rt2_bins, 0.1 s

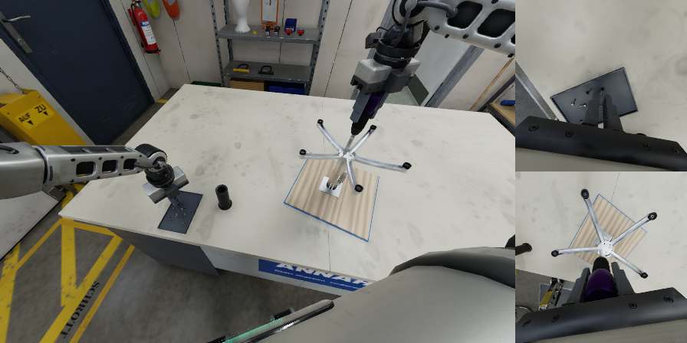R 414 -395 317, 0 -1 -100, 0 -100 1, 37. L 508 133 31, 0 0 -100, 43 -90 0, 9. Base. Head -18 50. Camera 113 -24 576, 61 -20 -77, -31 -95 0

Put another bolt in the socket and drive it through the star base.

0 128 128 126 128 128 128 193 128 128 124 128 128 128 233 128 128 128 128 128
